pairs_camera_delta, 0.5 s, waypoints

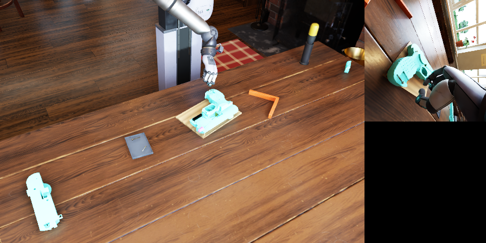R 98 -159 1370, -34 77 53, 37 63 -68, 3, tips 15 28 91, 15 51 92, 5 37 62, -8 34 56. Base. Camera 884, 1 -74 -67

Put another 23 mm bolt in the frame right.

position x=-16 y=+8 z=+1 rotation rx=+7.0 ry=+11.3 rz=-16.2 grip=+1 thumb thumb_x=+0 thumb_y=+1 thumb_z=+0 index index_x=+0 index_y=+0 index_z=+0 middle middle_x=+0 middle_y=+0 middle_z=+0 ring ring_x=+0 ring_y=+0 ring_z=+0 | base forward=+0 left=+0 turn_left=+0.0
